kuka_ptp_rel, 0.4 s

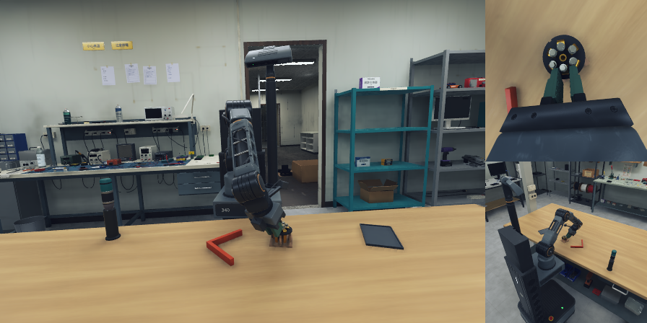R joints -10 43 89 26 74 33, 481 157 56, -45 35 -82, 59 81 2, 15. Torso joints 405. Base. Camera 1158 143 369, -98 -11 -15, -10 99 -4

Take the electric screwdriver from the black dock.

PTP_REL {A1 2.96, A2 -2.04, A3 -1.58, A4 -2.96, A5 3.97, A6 -2.79}
GRIP(54.9)
